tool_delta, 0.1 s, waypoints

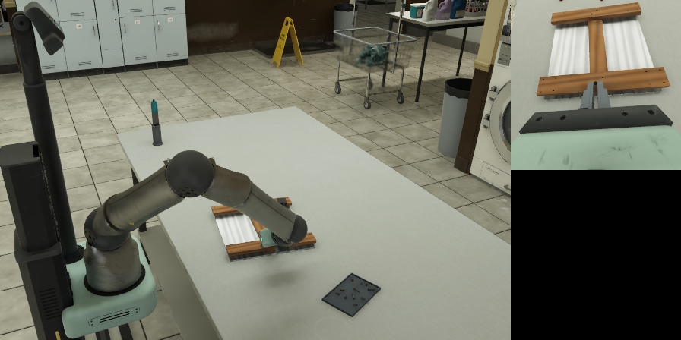R 53 866 1232, -21 67 71, 96 2 27, 6. Base. Camera 919, 0 45 89, 100 0 0

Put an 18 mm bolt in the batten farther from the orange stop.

R497499505501499500494 B500500500
